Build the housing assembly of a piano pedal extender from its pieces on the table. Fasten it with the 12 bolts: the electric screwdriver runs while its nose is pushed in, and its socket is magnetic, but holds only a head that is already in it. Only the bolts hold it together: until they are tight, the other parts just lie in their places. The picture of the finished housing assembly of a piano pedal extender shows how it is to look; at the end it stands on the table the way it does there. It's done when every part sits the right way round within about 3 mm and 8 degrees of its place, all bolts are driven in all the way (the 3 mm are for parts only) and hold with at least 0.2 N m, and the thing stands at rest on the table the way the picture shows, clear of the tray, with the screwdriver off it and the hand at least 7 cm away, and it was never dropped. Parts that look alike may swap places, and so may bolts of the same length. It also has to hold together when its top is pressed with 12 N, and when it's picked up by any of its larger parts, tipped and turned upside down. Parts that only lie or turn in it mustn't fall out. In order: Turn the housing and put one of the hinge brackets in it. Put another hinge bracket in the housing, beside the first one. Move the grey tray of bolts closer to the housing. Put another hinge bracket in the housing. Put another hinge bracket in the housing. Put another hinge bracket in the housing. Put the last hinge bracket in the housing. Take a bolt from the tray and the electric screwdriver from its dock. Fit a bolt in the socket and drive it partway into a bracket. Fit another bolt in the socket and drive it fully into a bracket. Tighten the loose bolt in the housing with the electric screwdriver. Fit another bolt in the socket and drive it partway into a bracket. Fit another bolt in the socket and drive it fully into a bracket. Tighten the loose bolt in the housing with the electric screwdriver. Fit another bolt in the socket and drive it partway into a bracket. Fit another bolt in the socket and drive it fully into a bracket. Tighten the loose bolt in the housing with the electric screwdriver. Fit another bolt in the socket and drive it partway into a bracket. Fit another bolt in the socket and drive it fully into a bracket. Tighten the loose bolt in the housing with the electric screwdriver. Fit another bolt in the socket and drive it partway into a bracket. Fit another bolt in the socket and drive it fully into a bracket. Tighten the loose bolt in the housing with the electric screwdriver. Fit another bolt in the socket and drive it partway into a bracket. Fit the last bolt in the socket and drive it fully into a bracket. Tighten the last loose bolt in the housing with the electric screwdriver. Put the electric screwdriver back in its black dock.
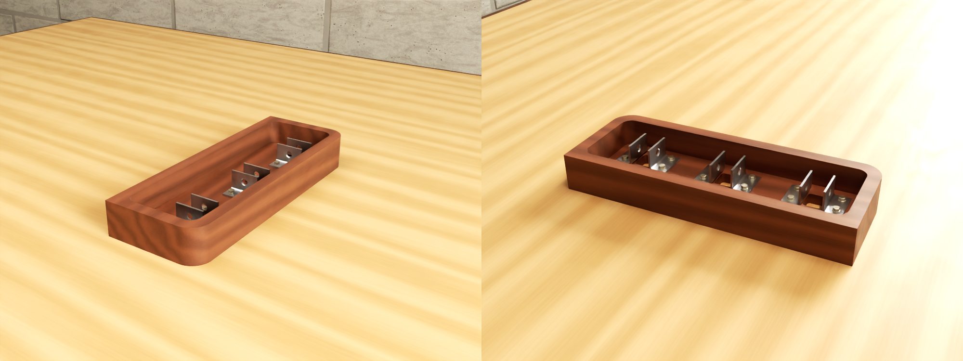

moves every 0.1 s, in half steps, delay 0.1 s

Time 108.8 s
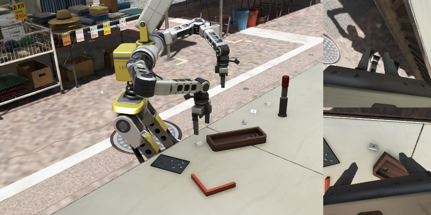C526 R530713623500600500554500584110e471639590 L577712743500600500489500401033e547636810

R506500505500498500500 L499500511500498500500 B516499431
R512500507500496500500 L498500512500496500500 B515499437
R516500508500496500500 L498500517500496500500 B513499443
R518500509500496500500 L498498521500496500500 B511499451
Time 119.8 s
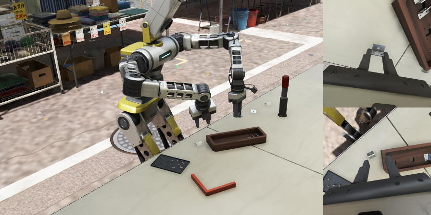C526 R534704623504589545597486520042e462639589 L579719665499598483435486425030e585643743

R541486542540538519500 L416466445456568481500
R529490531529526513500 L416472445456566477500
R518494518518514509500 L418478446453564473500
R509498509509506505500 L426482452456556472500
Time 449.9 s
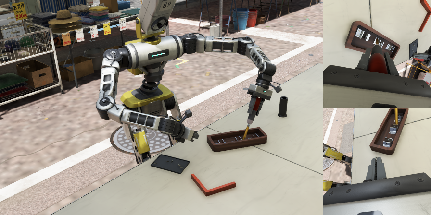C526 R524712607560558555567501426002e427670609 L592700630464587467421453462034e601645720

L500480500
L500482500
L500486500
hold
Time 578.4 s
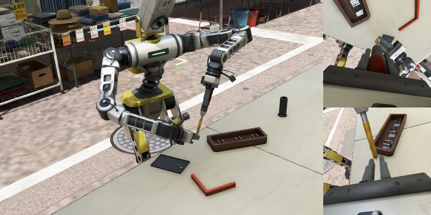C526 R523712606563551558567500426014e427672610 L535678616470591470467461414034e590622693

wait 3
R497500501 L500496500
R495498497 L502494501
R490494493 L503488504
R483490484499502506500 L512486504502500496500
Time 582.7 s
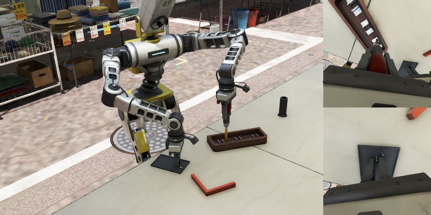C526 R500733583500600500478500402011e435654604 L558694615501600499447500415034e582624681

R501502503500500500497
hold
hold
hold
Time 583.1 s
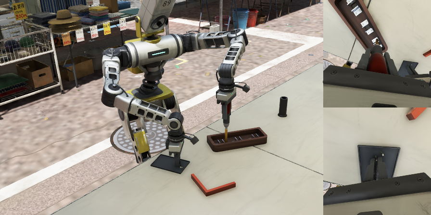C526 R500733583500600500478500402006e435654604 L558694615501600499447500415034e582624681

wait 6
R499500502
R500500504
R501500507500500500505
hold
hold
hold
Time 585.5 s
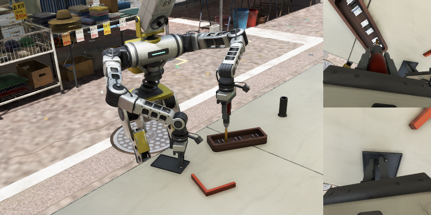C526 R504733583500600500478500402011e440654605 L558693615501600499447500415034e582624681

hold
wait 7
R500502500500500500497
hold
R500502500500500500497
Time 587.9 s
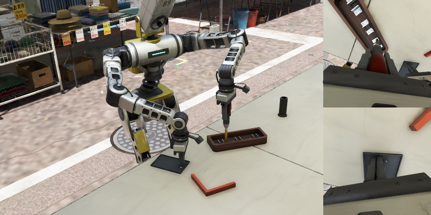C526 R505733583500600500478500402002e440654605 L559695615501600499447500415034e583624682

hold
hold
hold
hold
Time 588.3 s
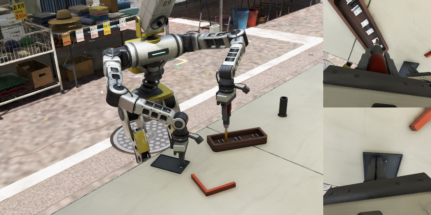C526 R505733583500600500478500402002e440654605 L558695615501600499447500415034e583624682

hold
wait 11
L501500498
L500502500
L500504500
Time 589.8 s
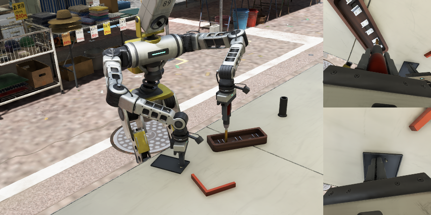C526 R505733583500600500478500402002e440654605 L559695615501600499447500415034e583625681

hold
hold
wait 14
R498500499
R498494499 L500504500
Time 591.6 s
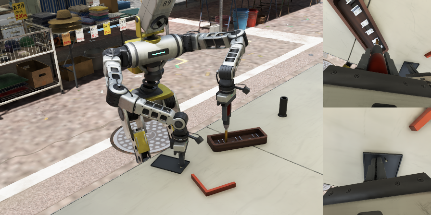C526 R505733583500600500478500402002e440654605 L559696615501600499447500415034e583625681

R500488500500502500500 L500506500
R503478504504508497500 L500512500
R505470507507518495500 L500516500
R510468512511536492500 L500514500
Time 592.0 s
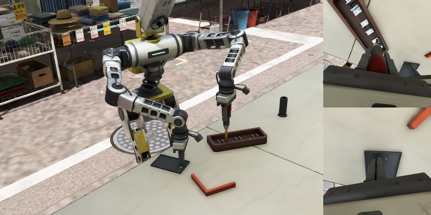C526 R505730584501600502474502404002e439653604 L559696615501600499447500415034e583625681

R515472519517550489500 L500514500
R519476524523560487500
R521480525527566487500
R523482526531568489500
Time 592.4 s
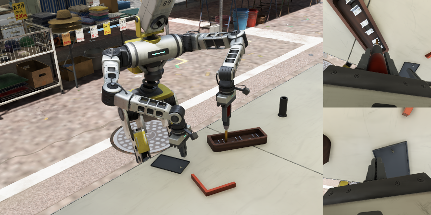C526 R508723588513598513439518423002e435652604 L559697615501600499447500415034e582625681

R523482526533568493500
R523482526537566494500
R523484526539564498500
R521484525543562500500
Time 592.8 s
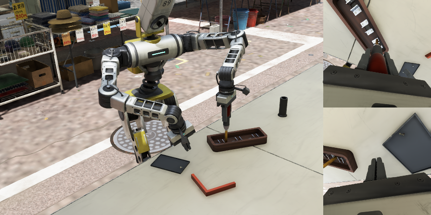C526 R513719594529592527412537469002e432655604 L559697615501600499447500415034e582625681

R522484523545562501500 L500512500
R519486524547560505500
R520484522548556507500
R522486523552554509500e495508502
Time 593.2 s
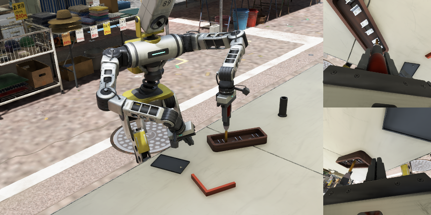C526 R518716600543581541410535525002e429658605 L559697615502600499447500415034e582626681

R521488525553552510500
R518490521548546512500
R515490519542536511500
R510494515532526508500
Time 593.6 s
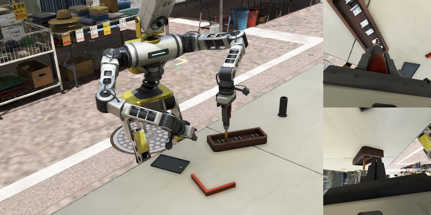C526 R522713604554567551425511565002e428660606 L559697615502600499447500415034e582626681

R507498508520516504500
R504500505511506501500
hold
hold
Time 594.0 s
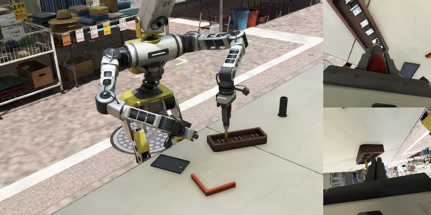C526 R523712606558561554432499573002e428662606 L559697615501600499447500415034e582626681

hold
hold
hold
hold
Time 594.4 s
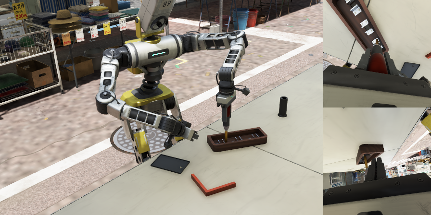C526 R523712606558561554432500573002e428662606 L559697615501600499447500415034e582626681

hold
hold
hold
hold
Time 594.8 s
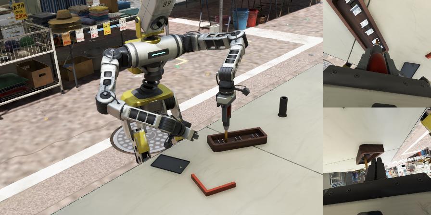C526 R523712606558561554432500573002e428662606 L559697615501600499447500415034e582626681

hold
hold
hold
L500506500
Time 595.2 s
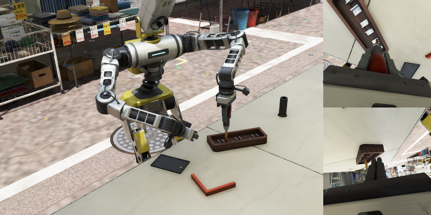C526 R523712606558561554432500573002e428662606 L559697615501600499447500415034e582626681

L500504500
L506500505495500504500
L513498514490500511500
L523500521484500518500
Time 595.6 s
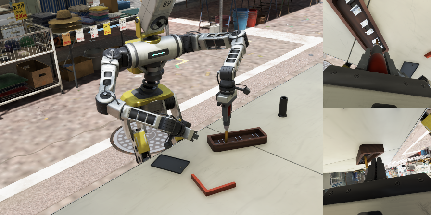C526 R523712606558561554432500573002e428662606 L559697616499600497447497415034e584626682

L529504527480502526500
L531506527477502526500
L528506528477500526500
L527508526480500526500
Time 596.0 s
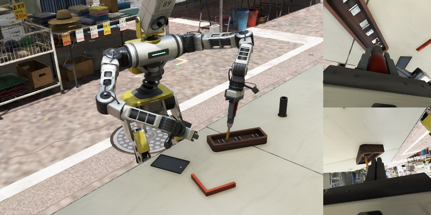C526 R523712606558561554432500573002e428662606 L566698621480596480449473418034e594630698

L526508523482500522500
L522504518484500517500
L516502513489500512500
L506498505494500508500
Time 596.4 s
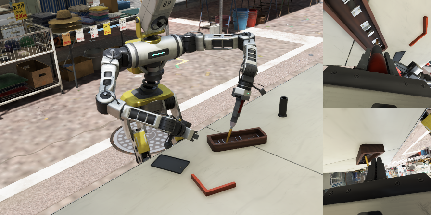C526 R523712606558561554432500573002e428662606 L571699626466588468455455423034e600636713

L502490501
L499488502
L499488502
L500492500
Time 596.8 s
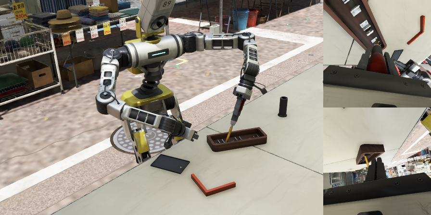C526 R523712606558561554432500573002e428662606 L571698626464587467456453424034e600637715

hold
hold
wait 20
L498496499501502498500
L495494497504504493500
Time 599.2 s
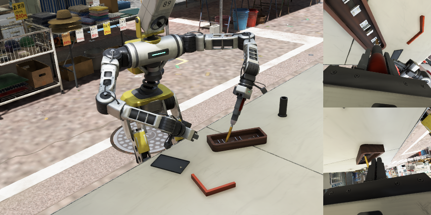C526 R523712606558561554432500573002e428662606 L571697626464587467456453424034e600637715

L488490496507506486500e493476474
L481488492510510481500
L479486489512512477500
L477488488515514476500
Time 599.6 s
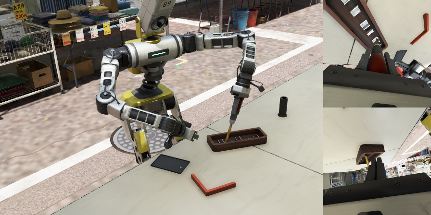C526 R523712606558561554432500573002e428662606 L569696625471592473448461424034e599633710

L475490487515514476500
L474490489515514476500
L473490486516514479500
L473494486517514480500
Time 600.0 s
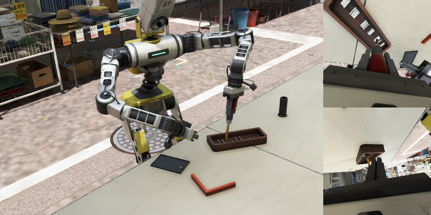C526 R523712606558561554432500573002e428662606 L564694623487598486434481427034e594627698

L475498487514512482500
L481500490510510485500
L488502493506506492500
L495504497504504497500
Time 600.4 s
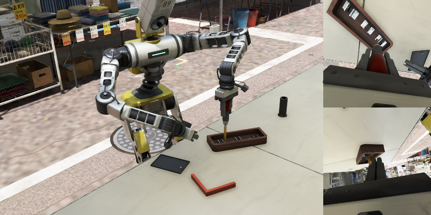C526 R523712606558561554432500573002e428662606 L558694620500600498426498432034e586624686

hold
L499500502500500500500
hold
hold
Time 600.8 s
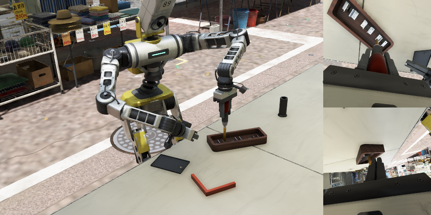C526 R523712606558561554432500573002e428662606 L558694620501600499425500434034e585625685

hold
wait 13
L500502500
L500504500
L500508500
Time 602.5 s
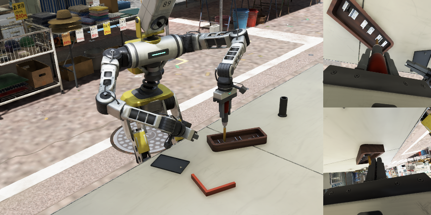C526 R523712606558561554432500573002e428662606 L558695620501600499425500434034e585625685

L500506500
hold
L500498500
hold
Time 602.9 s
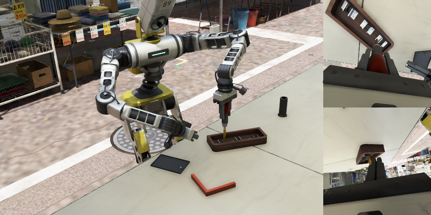C526 R523712606558561554432500573002e428662606 L558696620501600499425500434034e585625685

hold
hold
hold
hold
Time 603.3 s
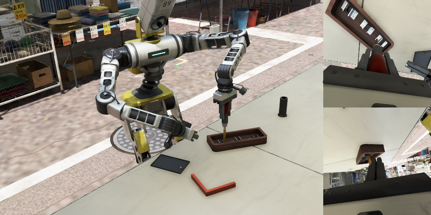C526 R523712606558561554432500573002e428662606 L558696620501600499425500434034e585625685

hold
hold
hold
hold
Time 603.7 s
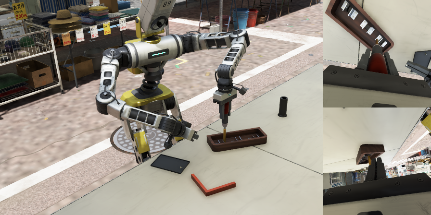C526 R523712606558561554432500573002e428662606 L558696620501600499425500434034e585625685

hold
hold
hold
hold
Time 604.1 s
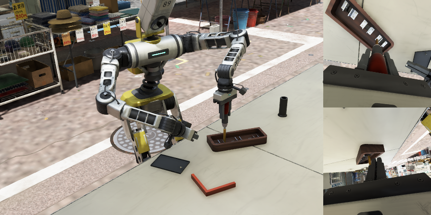C526 R523712606558561554432500573002e428662606 L558696620501600499425500434034e585625685

hold
hold
L500500500
L500502500
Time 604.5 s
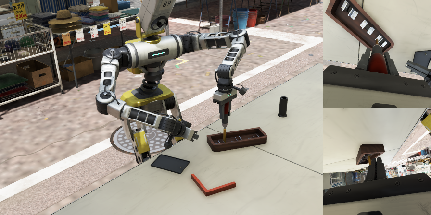C526 R523712606558561554432500573002e428662606 L558696620501600499425500434034e585625685

L500506500
L500510500
L500514500
hold
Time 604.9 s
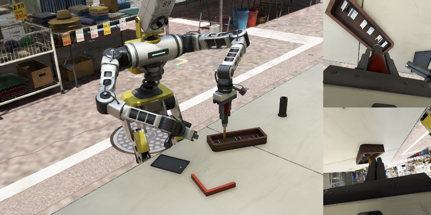C526 R523712606558561554432500573002e428662606 L558697620501600499425500434034e585626685

L502512501
hold
hold
hold
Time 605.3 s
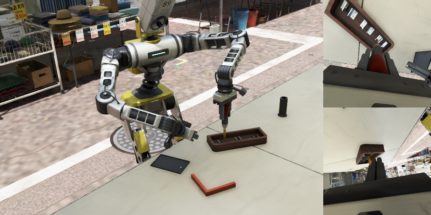C526 R523712606558561554432500573002e428662606 L558697620501600499425500434034e585626684

hold
hold
hold
L500508500
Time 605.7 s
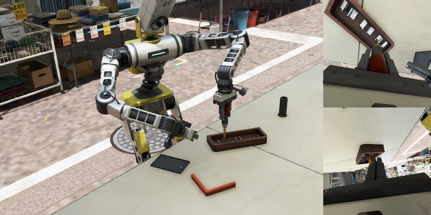C526 R523712606558561554432500573002e428662606 L558697620501600499425500434034e585626684

hold
hold
hold
hold
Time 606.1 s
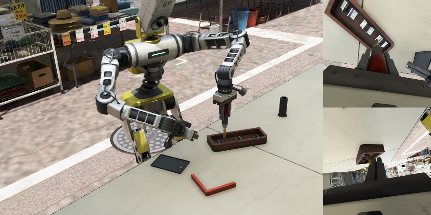C526 R523712606558561554432500573002e428662606 L558697620501600499425500434034e585626684

hold
hold
hold
hold
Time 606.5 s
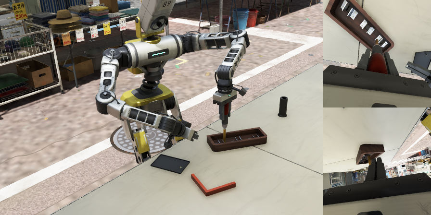C526 R523712606558561554432500573002e428662606 L558697620501600499425500433034e585626684

hold
L500504500
L504500505497500501500
L511498510492500507500
L522498518487500516500
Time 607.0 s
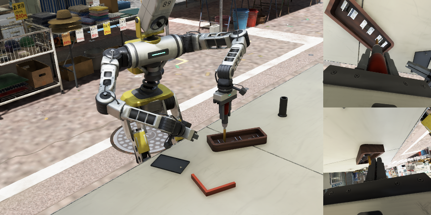C526 R523712606558561554432500573002e428662606 L558697620500600498425498434034e586626685

L530502525482500522500
L533504528478500525500
L532506530478500525500
L531506527479500523500
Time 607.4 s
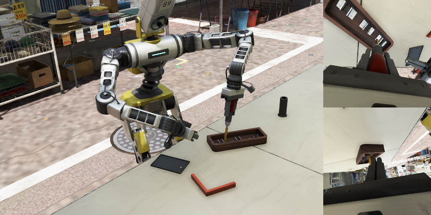C526 R523712606558561554432500573002e428662606 L564698625482597482428474436034e595630700

L528508524482500522500
L524506519483500520500
L515504515485500515500
L507500508491500509500
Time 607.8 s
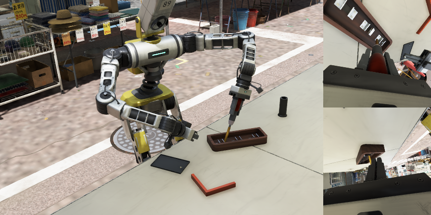C526 R523712606558561554432500573002e428662606 L570699630466589469434454441034e600636716

L503492504495500504500
L501488503
L499486502
L500488500
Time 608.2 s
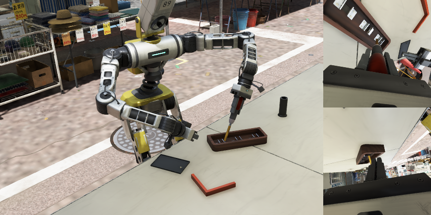C526 R523712606558561554432500573002e428662606 L570698631464587466435450442034e601638720

L500492500
hold
hold
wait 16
L500494500
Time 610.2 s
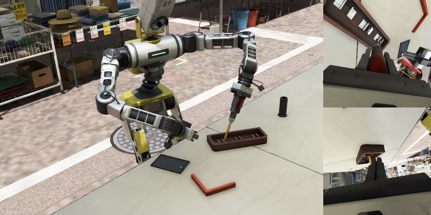C526 R523712606558561554432500573002e428662606 L570697631464587466435450442034e601637720

L502490501
L499478502e499486502
L495464502
L480454494501502498500
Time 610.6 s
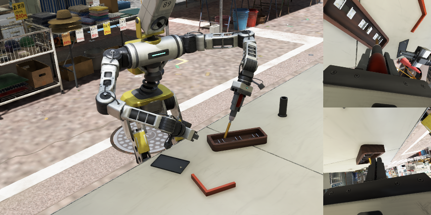C526 R523712606558561554432500573002e428663606 L570694631464587466435450442034e601636720

L464448488502502496500
L442446481501504494500
L427446475501506494500
L418452471501506494500
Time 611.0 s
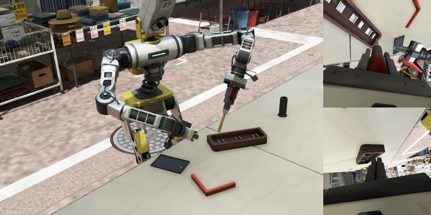C526 R523712606558561554432500573002e427663606 L561683628466588468432453443034e600631716

L415458469501506494500
L419468469501506494500
L427478471501504494500e472470438
L442490476500504496500
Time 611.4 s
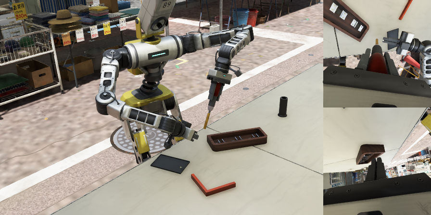C526 R523712606558561554432500573002e428662606 L541674621470591471427458446034e593622699

L460502481
L477508488
L490504493
L497502496500500500500
